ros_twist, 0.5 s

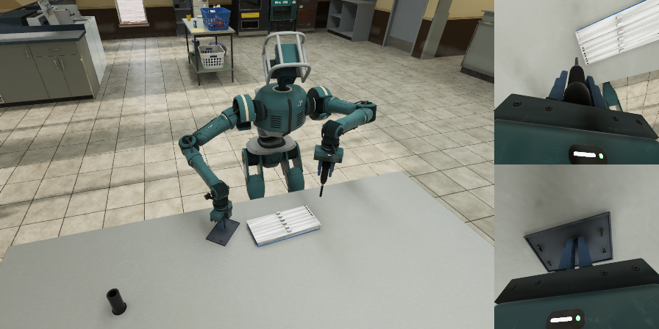R 445 -422 15, 0 0 -100, -72 69 0, 8. L 500 21 265, 0 0 -100, -50 -87 0, 35. Base. Camera 1366 -572 999, -79 23 -57, 28 96 0

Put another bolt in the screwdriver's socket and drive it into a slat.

right_twist: {linear: {x: 0.000, y: 0.000, z: 0.004}, angular: {x: 0.00, y: 0.00, z: 0.00}}
right_gripper: {position: 0.000}
left_twist: {linear: {x: 0.000, y: 0.000, z: 0.000}, angular: {x: 0.00, y: 0.00, z: 0.00}}
left_gripper: {position: 0.000}
cmd_vel: {linear: {x: 0.000, y: 0.000}, angular: {z: 0.000}}
